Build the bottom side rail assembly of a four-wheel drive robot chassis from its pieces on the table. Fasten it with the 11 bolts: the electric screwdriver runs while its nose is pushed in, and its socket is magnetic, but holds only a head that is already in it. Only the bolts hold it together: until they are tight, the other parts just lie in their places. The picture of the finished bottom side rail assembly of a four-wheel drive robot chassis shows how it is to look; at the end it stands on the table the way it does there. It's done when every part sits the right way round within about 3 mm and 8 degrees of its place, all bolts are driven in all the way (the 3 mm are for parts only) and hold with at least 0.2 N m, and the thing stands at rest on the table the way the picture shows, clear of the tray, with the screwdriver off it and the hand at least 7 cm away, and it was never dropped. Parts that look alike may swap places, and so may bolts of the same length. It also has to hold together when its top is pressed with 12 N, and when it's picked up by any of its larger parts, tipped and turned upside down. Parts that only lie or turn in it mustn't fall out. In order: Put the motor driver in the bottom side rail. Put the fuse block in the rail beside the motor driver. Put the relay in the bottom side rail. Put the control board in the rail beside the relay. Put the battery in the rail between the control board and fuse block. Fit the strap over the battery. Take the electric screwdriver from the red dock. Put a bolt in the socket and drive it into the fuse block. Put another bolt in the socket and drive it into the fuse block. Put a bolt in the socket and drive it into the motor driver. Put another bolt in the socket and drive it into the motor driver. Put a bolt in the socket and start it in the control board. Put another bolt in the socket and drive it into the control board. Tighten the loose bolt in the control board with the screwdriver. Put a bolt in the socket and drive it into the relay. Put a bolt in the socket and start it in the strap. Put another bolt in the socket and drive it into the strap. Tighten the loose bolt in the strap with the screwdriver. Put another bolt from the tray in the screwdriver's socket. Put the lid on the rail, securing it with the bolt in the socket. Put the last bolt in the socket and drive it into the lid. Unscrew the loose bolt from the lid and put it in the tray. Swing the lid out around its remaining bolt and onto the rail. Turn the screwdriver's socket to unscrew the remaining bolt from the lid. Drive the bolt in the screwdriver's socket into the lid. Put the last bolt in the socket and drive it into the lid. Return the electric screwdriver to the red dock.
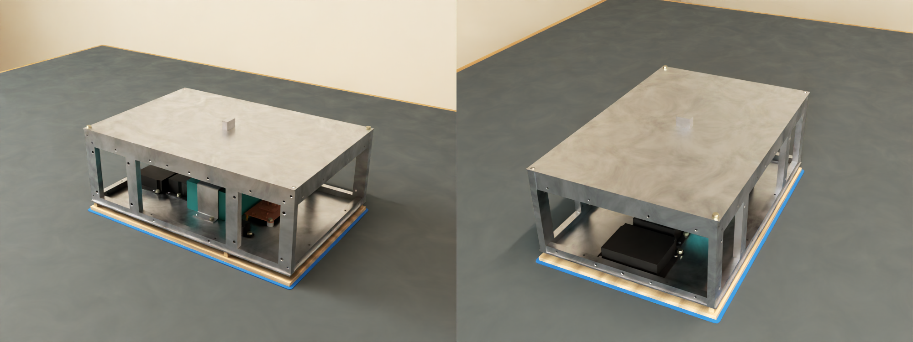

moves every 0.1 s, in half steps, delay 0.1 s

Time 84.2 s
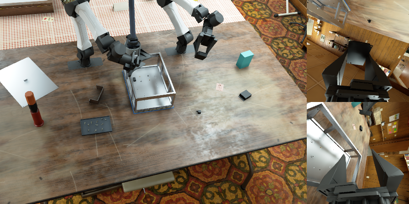C551 R519776539593537503536409479075 L588784561483529406597519488051

R589450509510492471500 L413444436475530519500
R578458506508492475500 L411446442476530517500
R559470503505492480500 L404448445474530516500
R539480502503494486500 L403452449472528515500
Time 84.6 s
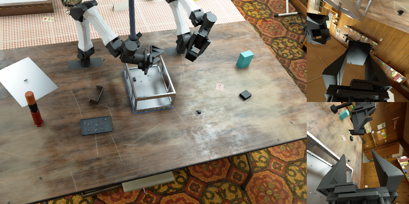C551 R535767541597520510522406475075 L573775550462512408590526467051

R521490502502496492500 L410462457475526514500
L424472468478522512500
L444482478483518507500
L462488487488512505500
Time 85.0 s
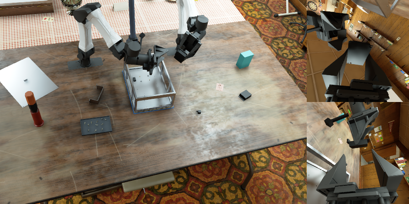C551 R538766540598515512518405475075 L557770542448497415582527449051

hold
L492496498
L498496499
hold
hold
